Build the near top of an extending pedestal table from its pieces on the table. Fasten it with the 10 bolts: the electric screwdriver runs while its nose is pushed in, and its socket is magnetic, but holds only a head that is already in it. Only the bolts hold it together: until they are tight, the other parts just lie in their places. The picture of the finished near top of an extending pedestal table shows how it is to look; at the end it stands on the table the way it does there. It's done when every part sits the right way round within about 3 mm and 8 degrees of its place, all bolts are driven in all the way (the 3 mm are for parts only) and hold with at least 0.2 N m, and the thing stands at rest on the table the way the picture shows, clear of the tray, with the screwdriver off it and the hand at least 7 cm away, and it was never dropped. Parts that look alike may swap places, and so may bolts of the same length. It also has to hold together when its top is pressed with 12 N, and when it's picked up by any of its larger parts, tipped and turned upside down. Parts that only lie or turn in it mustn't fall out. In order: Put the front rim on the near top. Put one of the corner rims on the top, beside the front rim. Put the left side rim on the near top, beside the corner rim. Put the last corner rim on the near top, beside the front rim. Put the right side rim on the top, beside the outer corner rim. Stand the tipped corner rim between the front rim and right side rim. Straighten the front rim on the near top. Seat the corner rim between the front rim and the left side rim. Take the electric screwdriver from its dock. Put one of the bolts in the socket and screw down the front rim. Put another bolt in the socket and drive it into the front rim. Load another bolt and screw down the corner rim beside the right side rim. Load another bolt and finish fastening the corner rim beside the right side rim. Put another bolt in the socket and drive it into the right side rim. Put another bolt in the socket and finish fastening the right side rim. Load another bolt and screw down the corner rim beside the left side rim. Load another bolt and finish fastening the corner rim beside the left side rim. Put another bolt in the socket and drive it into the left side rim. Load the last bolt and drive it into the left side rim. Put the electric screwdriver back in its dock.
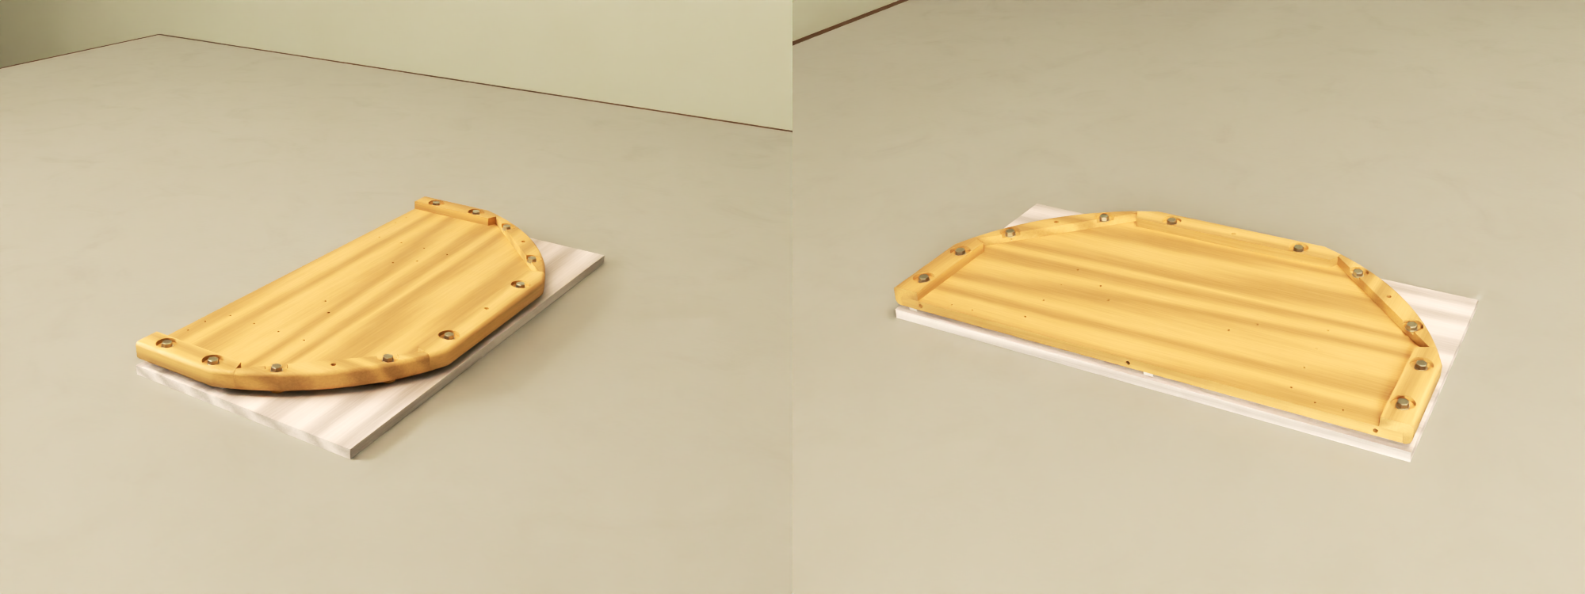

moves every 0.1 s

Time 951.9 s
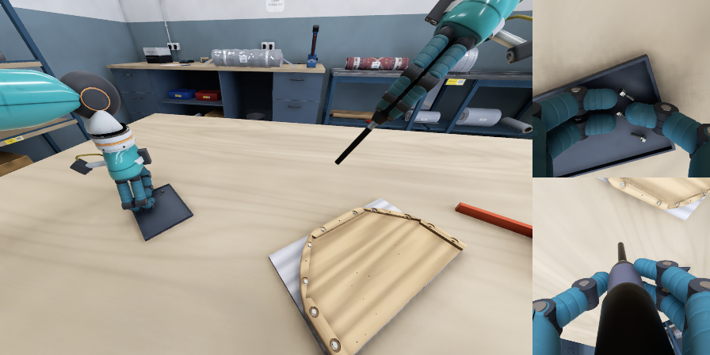C536 R547520322454589506449479417019t500483644i512519646m488519645e604468250 L425575325500600500468500595006t500512629i512489630m488489630e380506266 E512536

Lt500501500
hold
Lt500499501i500501501m500501501
Lt500496501i500504501m500504501
hold
Lt500496500i500505500m500505500
Lt500496500i500505500m500505500
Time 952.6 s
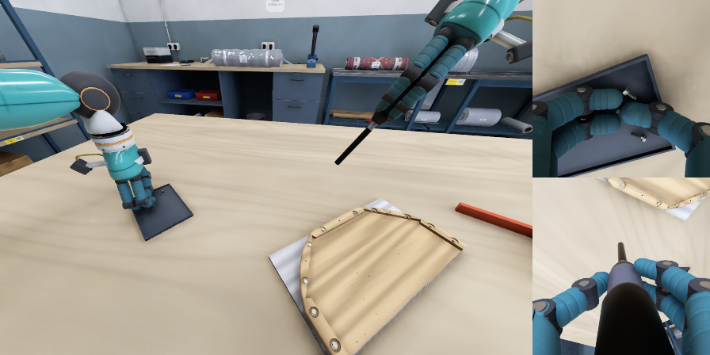C536 R547520322454589506449479417019t500483644i512519646m488519645e604468250 L425575325500600500469500595000t500508629i512493630m488493630e380506266 E512536

Lt500499499i500501499m500501499
Lt500497498i500502499m500502499
Lt500496497i500503498m500503498
hold
L501497500t500499500i500502500m500502500
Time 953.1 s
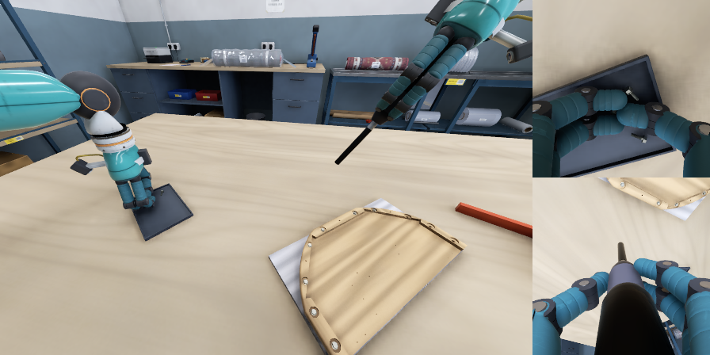C536 R547520322454589506449479417019t500483644i512519646m488519645e604468250 L425575324500600500468500595000t500505628i512496629m488496629e380506266 E512536

L502493499i500501500
L508493497
L515498495t500498499
L515503496
L508506498
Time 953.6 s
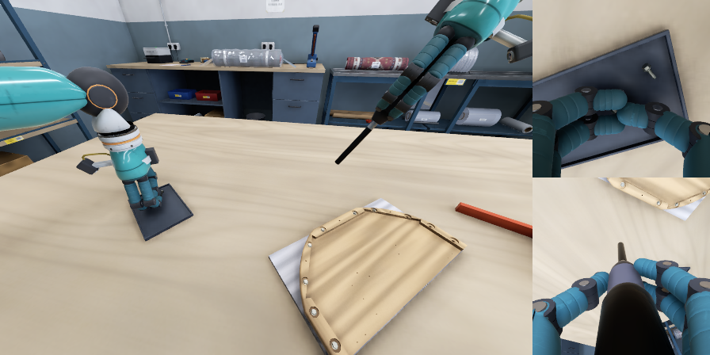C536 R547520322454589506449479417019t500483644i512519646m488519645e604468250 L431574323500600500469500595000t500505628i512496630m488496630e381507267 E512536

L502505499i500502499
Lm500502499
hold
hold
hold
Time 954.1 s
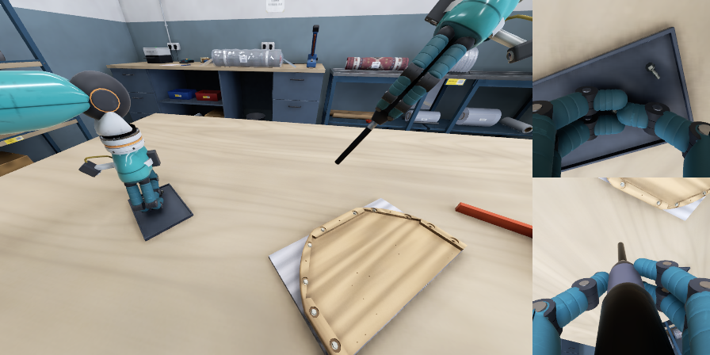C536 R547520322454589506449479417019t500483644i512519646m488519645e604468250 L431575322500600500468500595000t500505628i512496630m488496630e382508267 E512536

Lm500501499
Lt500500499i500499500m500500499
Lt500504500i500495500m500495500
Lt500509501i500491501m500491501
Lt500509502i500491501m500490501
